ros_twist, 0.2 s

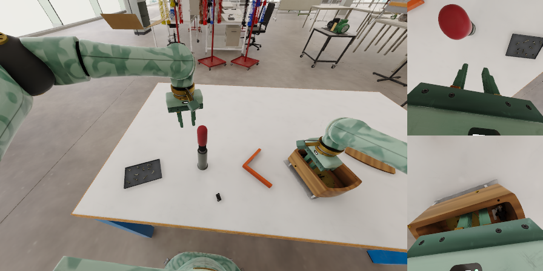R 486 -373 808, 0 1 -100, 98 20 0, 15. L 542 103 957, 1 0 -100, -29 96 -1, 33. Base. Head 6 48. Camera 175 8 1299, 67 6 -74, 10 -100 0

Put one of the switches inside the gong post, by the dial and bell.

right_twist: {linear: {x: -0.002, y: 0.000, z: 0.000}, angular: {x: 0.00, y: 0.00, z: 0.00}}
right_gripper: {position: 0.030}
left_twist: {linear: {x: 0.000, y: 0.000, z: 0.000}, angular: {x: 0.00, y: 0.00, z: 0.00}}
left_gripper: {position: 0.033}
cmd_vel: {linear: {x: 0.000, y: 0.000}, angular: {z: 0.00}}
head: {pan: 0.00, tilt: 0.00}
